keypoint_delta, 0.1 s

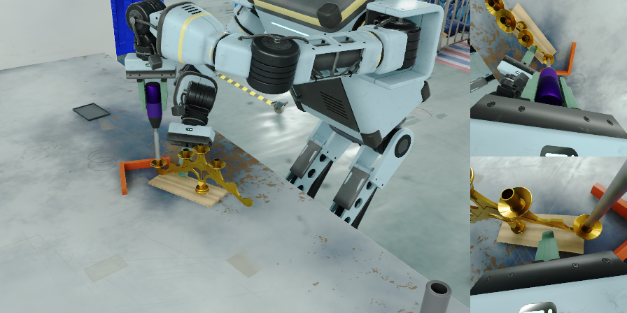R -127 656 1111, -18 71 -69, -97 0 25, 0. L -190 479 1124, 0 100 -1, -100 0 -5, 36. Base. Camera 1442, 0 48 88, 100 -1 0

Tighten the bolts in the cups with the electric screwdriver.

R500500500500500500500500500 L500501500536501502464501498 B500500500
